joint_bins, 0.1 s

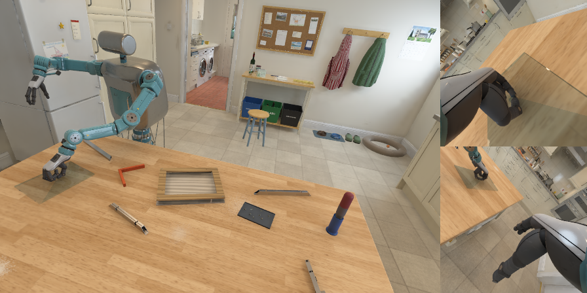R joints 94 71 -71 121 -102 68 -154, 499 -271 982, 0 -1 -100, 91 42 0, 96, tips 15 -12 123, 21 106 124, 4 106 125. L joints 66 16 -41 48 26 -54 24, 730 232 765, 5 0 -100, -100 -4 -5, 0, tips 17 -36 106, 19 -54 109, 6 -44 64. Torso joints 229. Base. Camera 1119 1269 1501, -78 -40 -48, -50 86 10

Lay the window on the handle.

128 128 128 128 128 128 128 255 128 128 128 128 128 128 128 128 128 129 129 128 130 128 125 128 1 128 128 128 128 128 128 128 128 128 128 128 128 128
